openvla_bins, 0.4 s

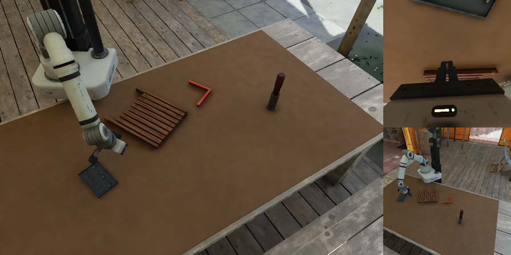R -292 89 1236, 19 29 94, -88 -38 29, 6. Base. Camera 1849, 1 -62 -78

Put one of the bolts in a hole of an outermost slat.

162 112 141 84 95 119 1 128 128 128
